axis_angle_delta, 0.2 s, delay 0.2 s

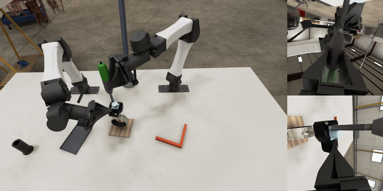R 372 -39 199, -7 88 -46, -5 46 89, 0. L 330 -27 304, 52 -84 -18, 85 53 0, 30. Camera 752 130 717, -66 -3 -75, 0 100 -3

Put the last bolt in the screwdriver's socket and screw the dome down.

right position: 0.0 0.0 0.0; rotation: 0.90 0.31 0.32 0.1
left position: 0.0 0.0 -0.1; gripper: 2.0
